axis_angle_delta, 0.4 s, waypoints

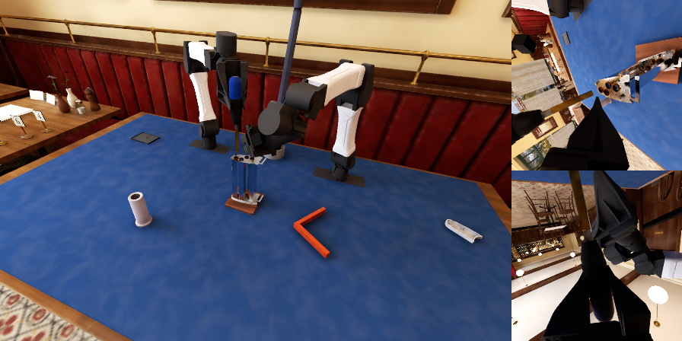R 346 -27 337, 81 57 -11, -57 82 0, 34. L 348 13 213, -6 -81 -58, 44 50 -75, 0. Camera 900 226 560, -77 -26 -58, -35 94 4

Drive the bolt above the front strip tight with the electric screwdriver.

right position: 0.1 0.2 0.4; rotation: 0.76 -0.30 0.57 2.9; gripper: 2.4
left position: -0.9 1.3 0.7; rotation: -0.06 -0.92 -0.38 29.6
